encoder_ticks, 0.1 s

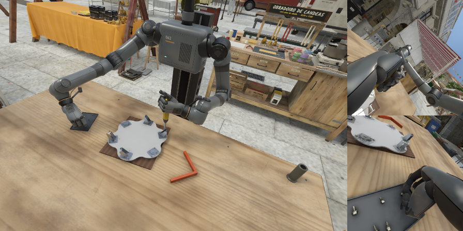R joints 39 33 -14 54 77 -80 -64, 628 -291 11, -13 9 -99, 43 90 2, 0, tips 17 40 107, 24 53 108, 6 44 67, -13 42 60. L joints -13 19 -2 123 113 -64 13, 403 58 230, -37 -92 13, -93 35 -15, 0, tips 70 -93 79, 24 -38 71, 6 -37 70, -13 -33 66. Torso joints 639. Camera 1036 405 690, -72 -30 -63, -46 88 11
2492,2428,1886,2662,2920,1134,1325,0,17,40,107,24,53,108,6,44,67,-13,42,60,1903,2263,2029,3448,3336,1323,2196,0,70,-93,79,24,-38,71,6,-37,70,-13,-33,66,639

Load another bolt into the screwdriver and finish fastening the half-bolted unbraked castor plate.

2495,2427,1886,2657,2920,1134,1324,0,18,42,106,24,50,106,6,44,69,-13,41,60,1903,2258,2029,3437,3342,1319,2191,0,67,-95,79,24,-39,66,6,-39,64,-13,-36,60,638
